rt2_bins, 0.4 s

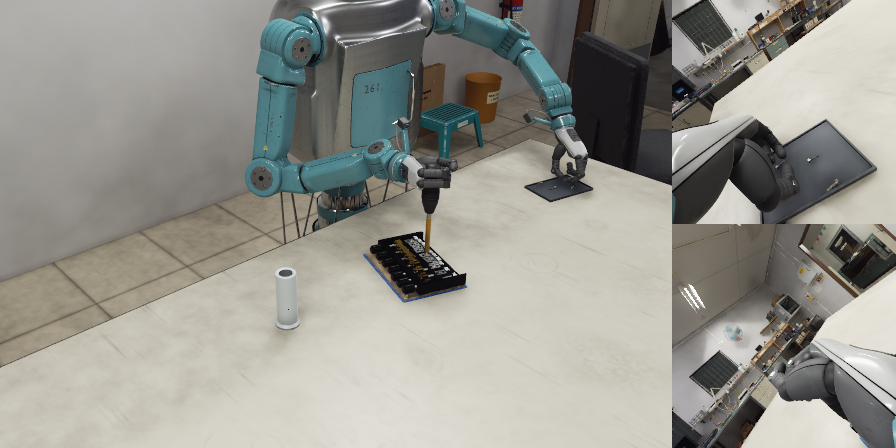R 542 -173 218, 87 49 8, 49 -87 4, 0, tips 36 63 103, 19 35 72, 5 34 71. L 476 343 18, 0 -18 -98, -99 14 -3, 3, tips 18 -34 106, 18 -60 108, 6 -44 74. Base. Camera 1350 -1232 823, -65 58 -48, 67 75 0

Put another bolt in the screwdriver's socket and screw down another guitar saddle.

0 124 128 127 128 128 128 255 128 128 128 128 128 128 128 128 128 128 128 128 128 128 128 246 128 128 128 128 128 128 128 128 128 128 128 128
